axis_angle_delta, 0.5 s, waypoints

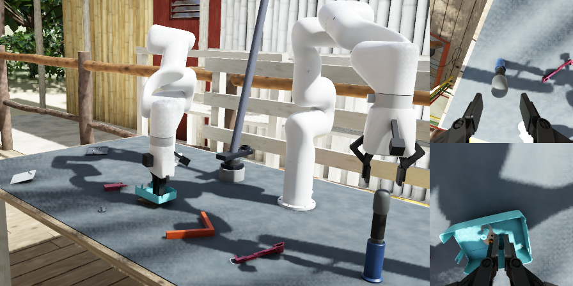R 398 17 57, 0 -6 -100, 23 97 -6, 8. L 353 702 252, 0 0 -100, 50 -87 0, 60. Camera 1287 1016 518, -74 -64 -22, -66 75 4

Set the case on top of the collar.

right position: 0.0 -0.4 0.0; rotation: 0.99 -0.10 0.04 1.9; gripper: 0.0
left position: 0.0 -0.1 0.0; rotation: 0.32 -0.04 -0.95 0.1
